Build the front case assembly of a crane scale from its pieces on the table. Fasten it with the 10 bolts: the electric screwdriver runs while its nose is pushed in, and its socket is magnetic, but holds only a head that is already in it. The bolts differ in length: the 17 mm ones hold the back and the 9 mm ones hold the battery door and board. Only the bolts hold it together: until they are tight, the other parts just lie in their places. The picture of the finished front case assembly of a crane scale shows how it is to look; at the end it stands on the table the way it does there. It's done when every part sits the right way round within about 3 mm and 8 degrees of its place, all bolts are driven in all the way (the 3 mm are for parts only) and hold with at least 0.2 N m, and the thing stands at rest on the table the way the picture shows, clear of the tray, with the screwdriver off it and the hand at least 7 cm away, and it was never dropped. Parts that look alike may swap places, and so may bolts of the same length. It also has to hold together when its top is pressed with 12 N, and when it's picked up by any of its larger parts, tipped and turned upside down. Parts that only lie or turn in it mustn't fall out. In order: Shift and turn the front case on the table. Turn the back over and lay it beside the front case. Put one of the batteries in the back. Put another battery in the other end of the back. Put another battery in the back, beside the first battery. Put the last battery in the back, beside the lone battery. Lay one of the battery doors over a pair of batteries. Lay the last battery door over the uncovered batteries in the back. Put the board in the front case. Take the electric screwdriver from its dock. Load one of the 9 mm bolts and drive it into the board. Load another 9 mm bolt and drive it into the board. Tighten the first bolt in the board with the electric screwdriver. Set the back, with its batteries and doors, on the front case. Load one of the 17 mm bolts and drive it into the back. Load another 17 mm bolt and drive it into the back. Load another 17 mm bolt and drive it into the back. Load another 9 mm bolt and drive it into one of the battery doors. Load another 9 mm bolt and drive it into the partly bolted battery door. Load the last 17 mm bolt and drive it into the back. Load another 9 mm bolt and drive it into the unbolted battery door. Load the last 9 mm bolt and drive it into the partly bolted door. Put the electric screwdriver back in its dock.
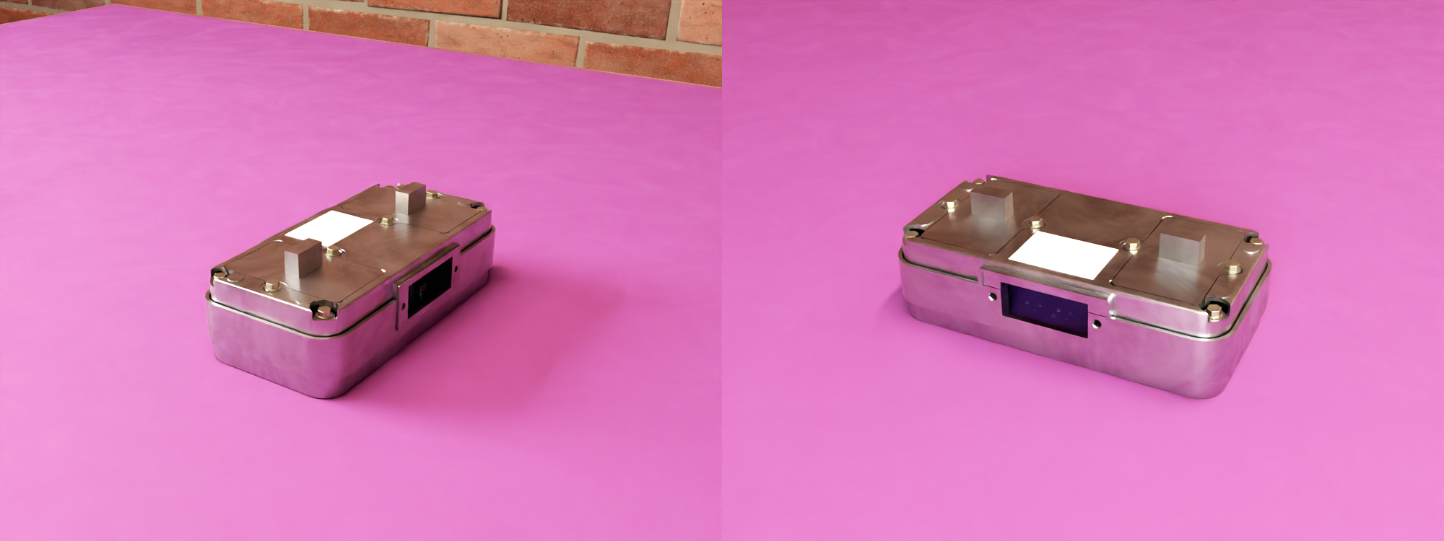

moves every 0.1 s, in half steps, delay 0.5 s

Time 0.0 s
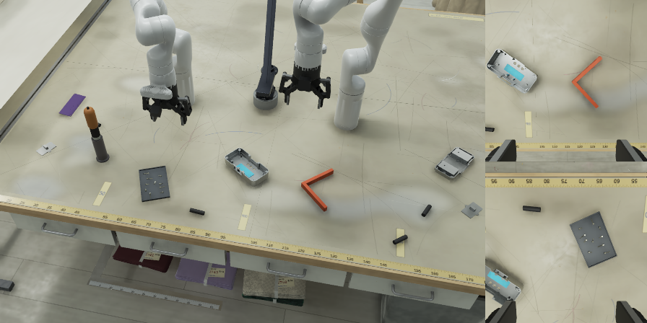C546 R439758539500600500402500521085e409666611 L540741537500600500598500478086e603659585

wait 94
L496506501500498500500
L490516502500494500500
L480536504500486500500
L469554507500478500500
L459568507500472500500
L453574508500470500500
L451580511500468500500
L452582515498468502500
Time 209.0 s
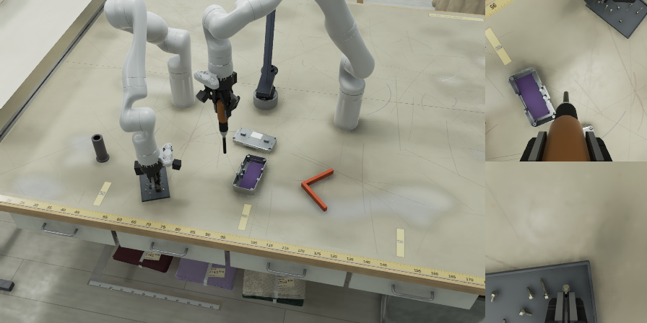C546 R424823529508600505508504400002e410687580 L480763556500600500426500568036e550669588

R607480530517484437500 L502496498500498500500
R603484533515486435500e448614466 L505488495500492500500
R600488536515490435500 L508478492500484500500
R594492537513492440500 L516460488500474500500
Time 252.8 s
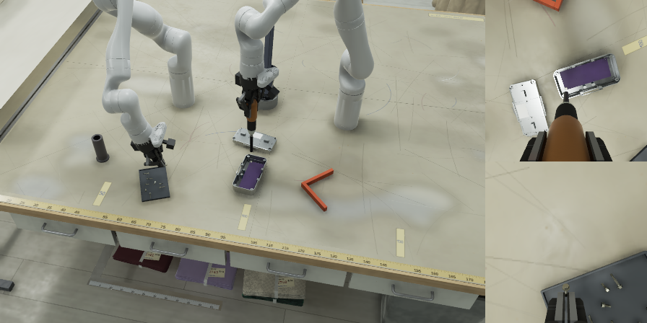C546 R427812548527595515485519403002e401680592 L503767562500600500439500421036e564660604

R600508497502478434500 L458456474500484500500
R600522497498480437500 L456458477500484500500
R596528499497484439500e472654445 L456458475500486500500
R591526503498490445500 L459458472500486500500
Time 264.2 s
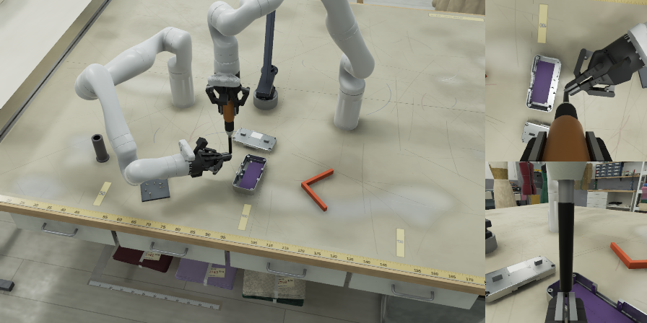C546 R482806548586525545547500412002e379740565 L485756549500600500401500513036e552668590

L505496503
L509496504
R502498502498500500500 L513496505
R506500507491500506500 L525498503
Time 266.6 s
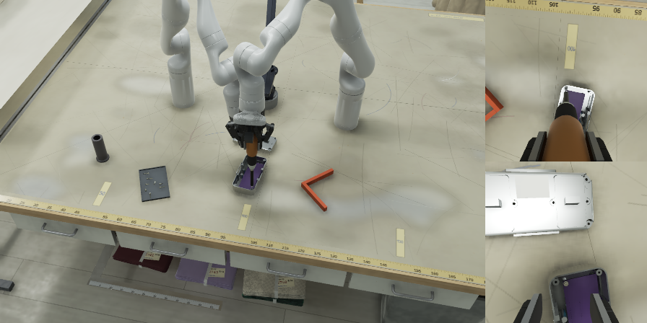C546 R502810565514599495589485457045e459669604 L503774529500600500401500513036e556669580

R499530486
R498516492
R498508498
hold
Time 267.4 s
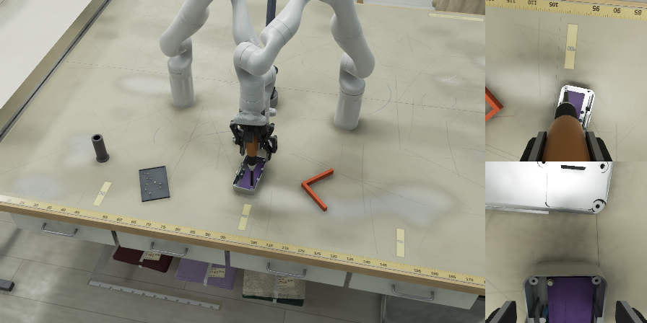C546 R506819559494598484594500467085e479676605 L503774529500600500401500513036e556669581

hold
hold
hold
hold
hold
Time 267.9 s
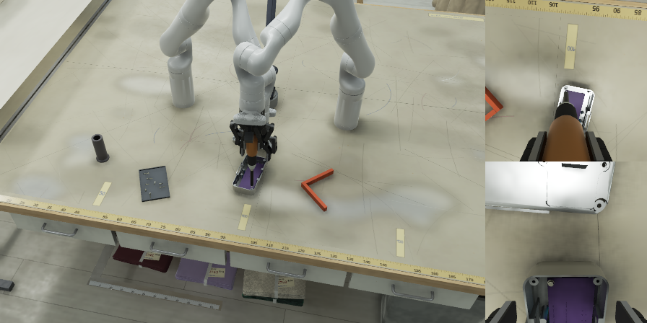C546 R506819559494598483594500467085e479676605 L503774529500600500401500513036e556669581

hold
hold
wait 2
R500506498
R499516494
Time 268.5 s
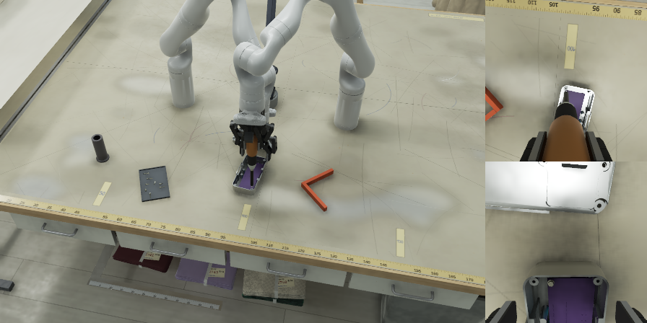C546 R506819559494598483594500467085e479676605 L503774529500600500401500513036e556669581

R496524493
R496526491
R496522493
R497518495500498500500
R498510498
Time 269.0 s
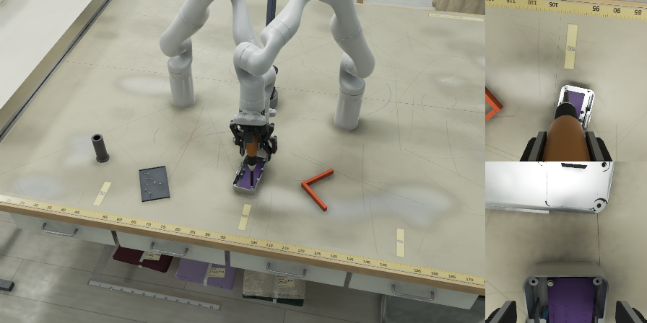C546 R506820559494598483594500467085e479676605 L503774529500600500401500513036e556669581

R500504500500500500500
hold
R500500500500500500485
hold
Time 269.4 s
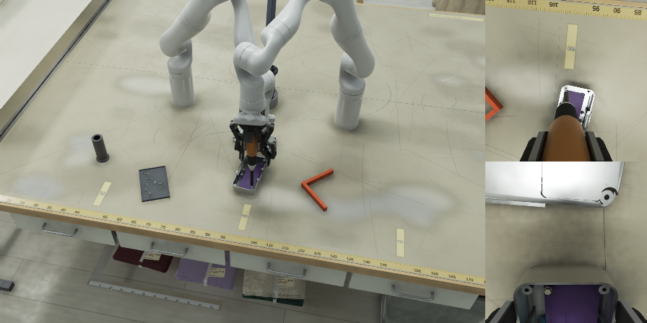C546 R505825557494598484594500467085e481680602 L503774529500600500401500513036e556669581

hold
hold
hold
hold
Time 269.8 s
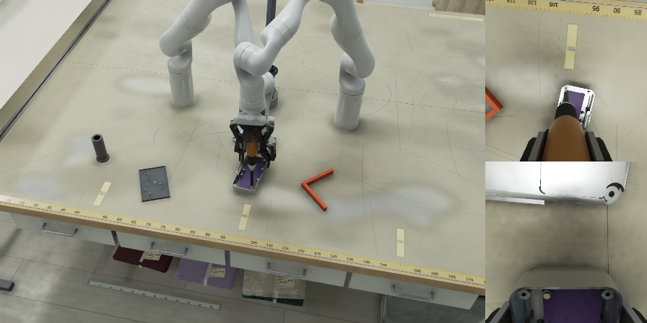C546 R505826557494598484595500467085e482680601 L503774529500600500401500513036e556669581

hold
R500504500
R500508500
R500512500
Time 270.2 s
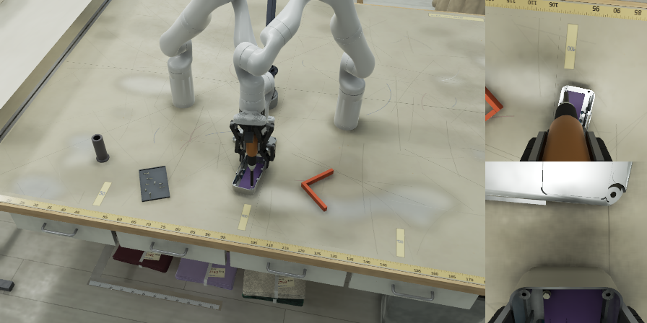C546 R505826557494599484595500467079e482680601 L503774529500600500401500513036e556669581

R500516502
hold
hold
hold
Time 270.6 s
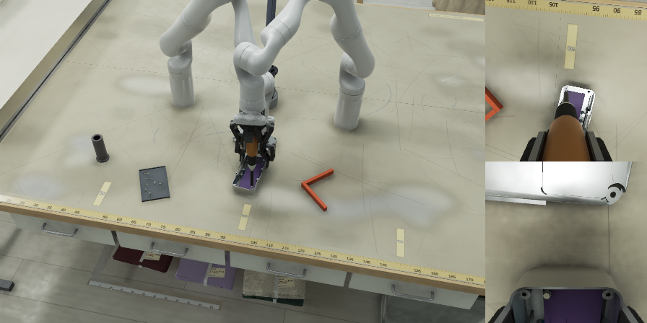C546 R505826557494598484595500467079e482680601 L503774529500600500401500513036e556669581

hold
hold
hold
hold
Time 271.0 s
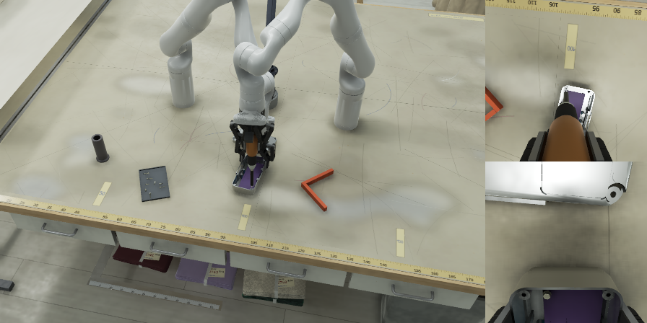C546 R505826557494598483594500467079e482680602 L503774529500600500401500513036e556669581

hold
hold
hold
hold
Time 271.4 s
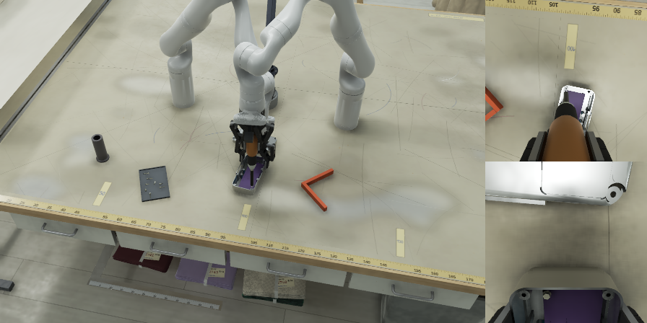C546 R505826557494598483594500467079e482680602 L503774529500600500401500513036e556669581

hold
hold
hold
hold
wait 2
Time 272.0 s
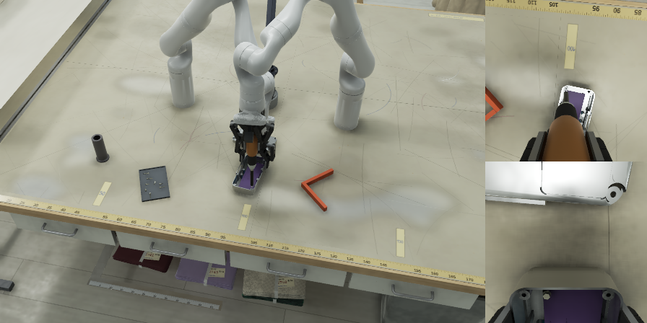C546 R505826557494598483594500467079e482680601 L503774529500600500401500513036e556669581

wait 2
L500502500
L498508502
L498514502
L500514502
L500512502
L500508500
L498506500
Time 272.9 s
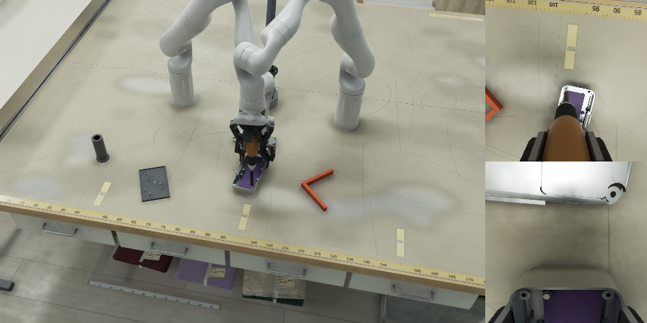C546 R505826557494598483594500467079e482680602 L503774529500600500401500513036e556669581

L500506500
hold
hold
hold
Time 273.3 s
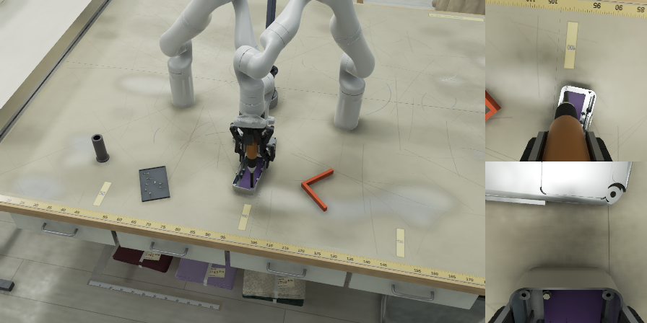C546 R505826557494598483594500467079e482680602 L503777529500600500401500513036e556669580

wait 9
L500504502
hold
hold
L503502503
hold
hold
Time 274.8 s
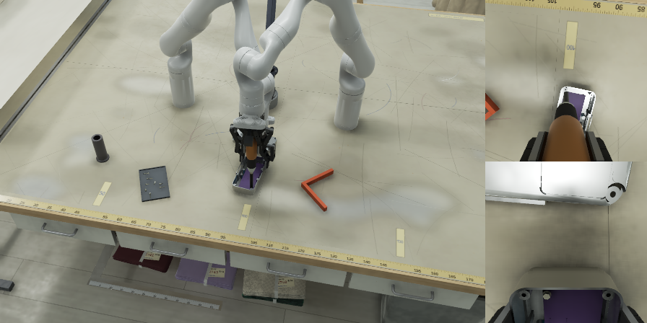C546 R505826557494598483594500467079e482680601 L503778529500600500401500513036e555670580

L498498500
L496496499
hold
hold
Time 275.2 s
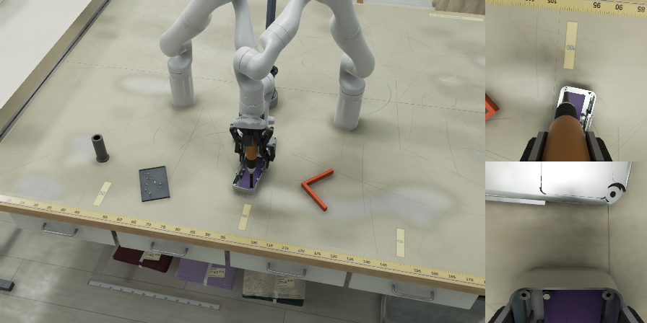C546 R505826557494598483594500467079e482680601 L503778530500600499401500513036e556669580

hold
hold
hold
hold
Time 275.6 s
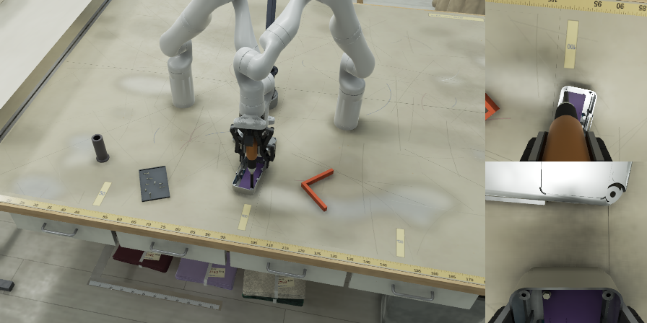C546 R505826557494598483594500467079e482680601 L503779530500600499401500513036e555670580

hold
hold
hold
hold
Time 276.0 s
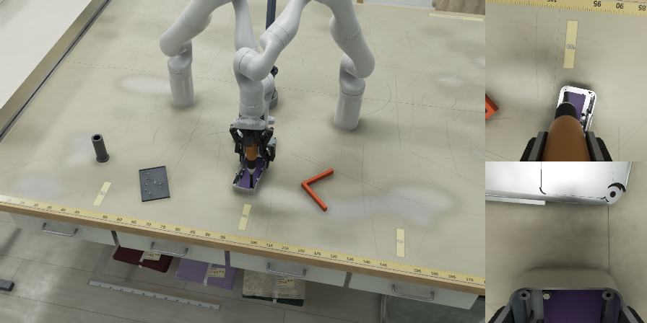C546 R505826557494598483594500467079e482680601 L503779530500600499401500513036e555670580

hold
hold
hold
L500500500
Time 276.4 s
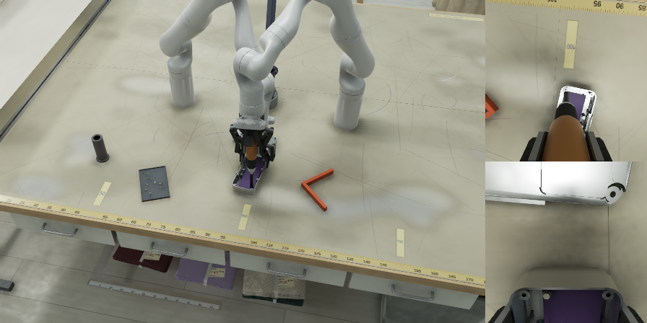C546 R505826557494598483594500467079e482680601 L503779530500600500401500513036e555670580

L502502500
L502504500
L502504498
hold
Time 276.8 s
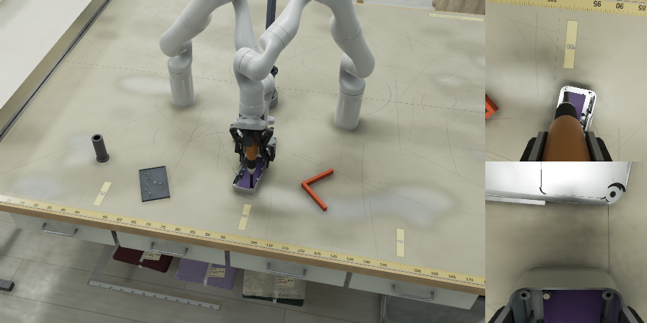C546 R505826557494598483594500467079e482680601 L503779529500600500401500513036e555670580

L502504500
hold
hold
L500504500
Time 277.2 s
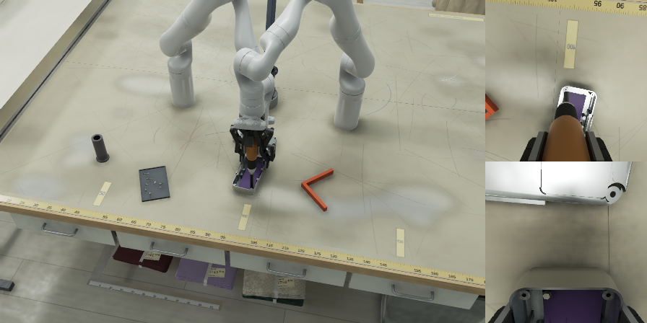C546 R505826557494598483594500467079e482680601 L503779529500600500401500513036e555670580

hold
L500504500500500500500
hold
hold
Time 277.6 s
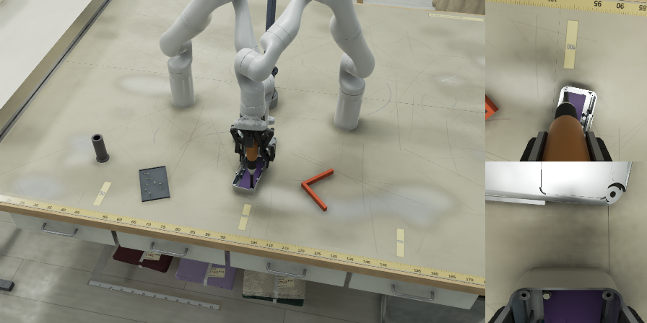C546 R505826557494598483594500467079e482680601 L503779529500600500401500513036e556670580

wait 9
L502504500
hold
L504502499
L502502500
L500504500
L496504501
hold
hold
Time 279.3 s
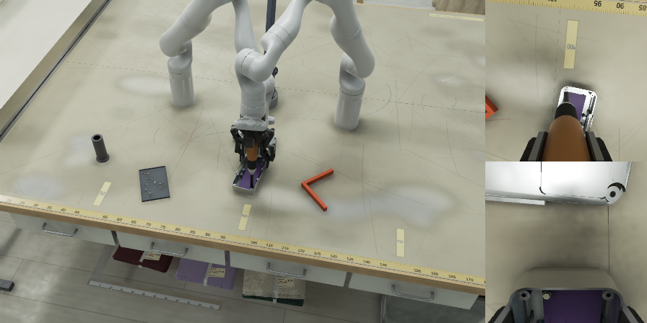C546 R505826557494598483594500467079e482680601 L503779529499600500401499513036e556670580

hold
hold
hold
hold
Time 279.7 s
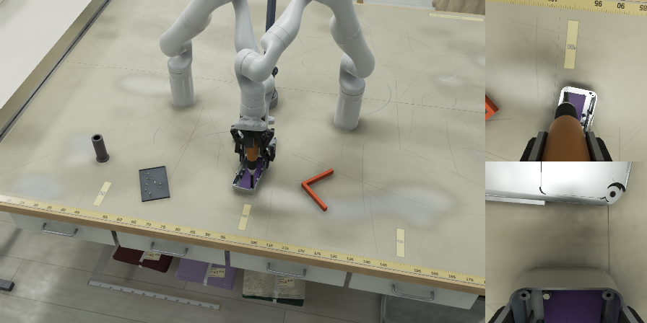C546 R505826557494598483594500467079e482681601 L503780529500600500401500513036e556670580

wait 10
L500504500
L500506502
L500508502
L502510502
L500510502
hold
L500508502
hold
hold
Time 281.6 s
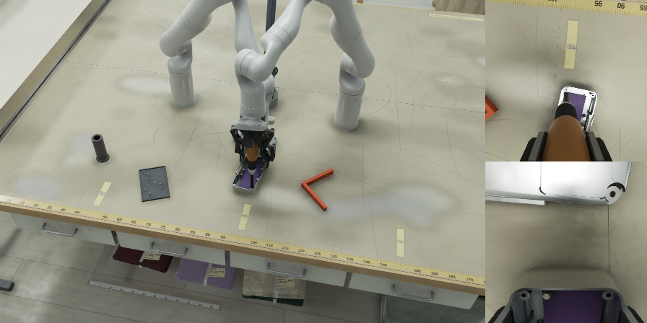C546 R505826557494598483594500467079e482681601 L503780529500600500401500513036e556670580

L500510502
hold
hold
L500510502
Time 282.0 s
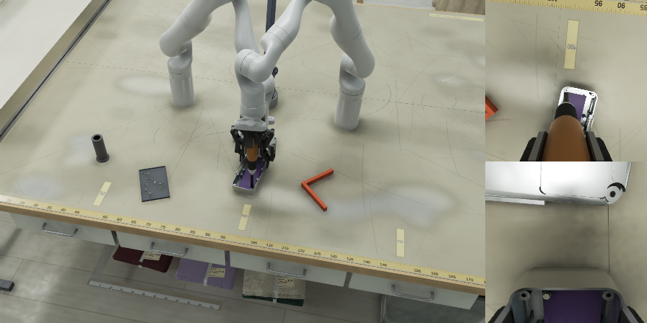C546 R505826557494598483594500467079e482681601 L503780529500600499401500513036e556670580

hold
hold
hold
hold
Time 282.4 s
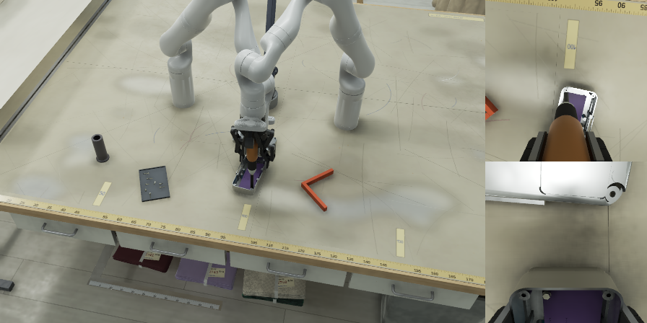C546 R505826557494598483594500467079e482681601 L503780529500600499401500513036e556670580

L502510502
hold
L502510502
hold
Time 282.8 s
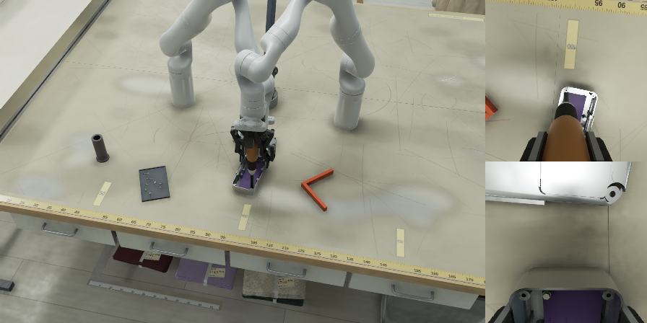C546 R505826557494598483594500467079e482681601 L503781529500600499401500513036e555670580

hold
hold
hold
L500510502
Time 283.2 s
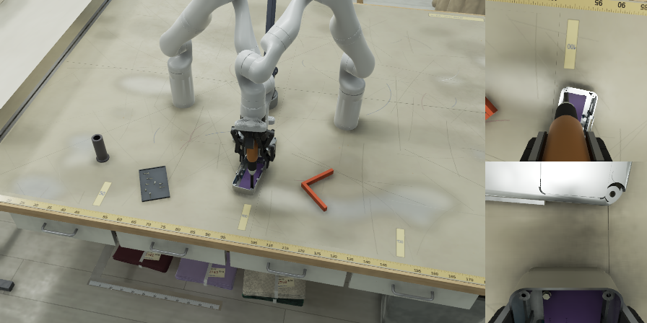C546 R505826557494598483594500467079e482681601 L503781529500600499401500513036e556670580

hold
L500510502
hold
L500510502
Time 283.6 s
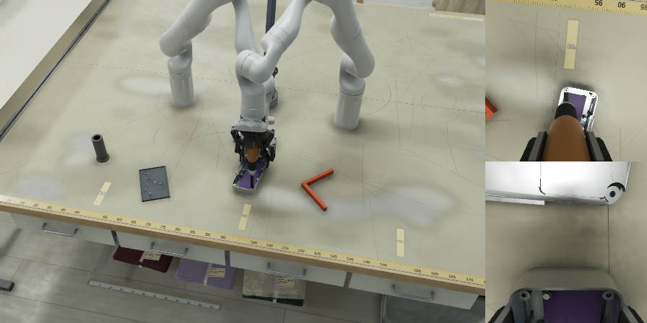C546 R505826557494598483594500467079e482681601 L503781529500600499401500513036e556670580

hold
hold
L501510504
hold
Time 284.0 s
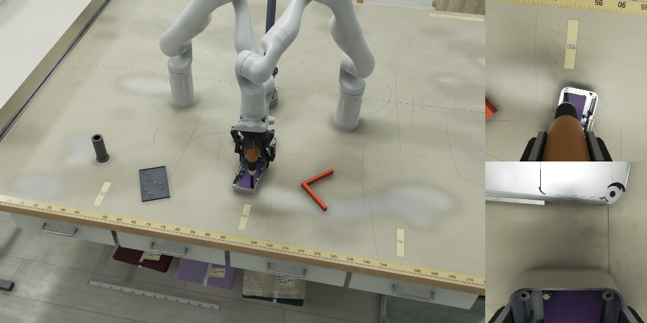C546 R505826557494598483594500467079e482681601 L503781529500600499401500513036e556670580

hold
hold
hold
hold
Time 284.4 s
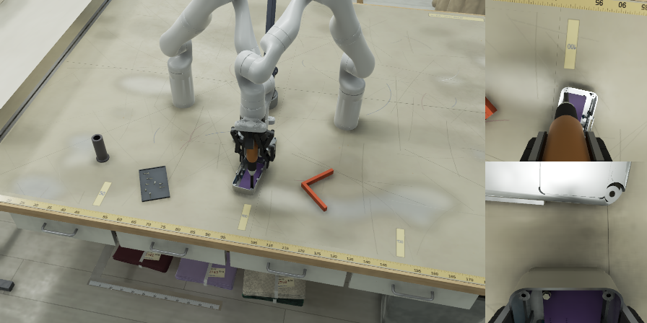C546 R505826557494598483594500467079e482681601 L503781529500600499401500513036e555670580

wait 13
L500508502
L500502500
L500494500
R498514502 L498488500
L498480500
L498466500
R498512502 L498456500
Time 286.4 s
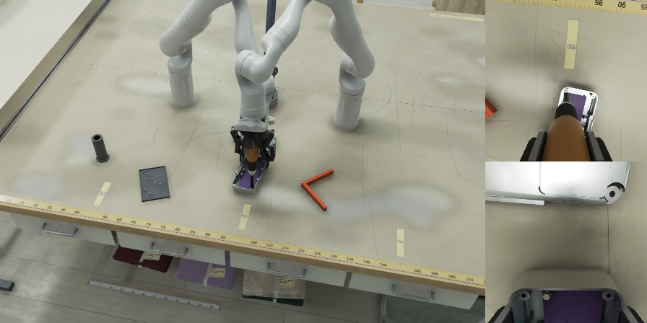C546 R505826557494598483594500467079e482681601 L503781529500600499401500513036e555670580

R500504500 L502452500
R502498498502500500514 L500452500
L500460498
R502494500 L500480500
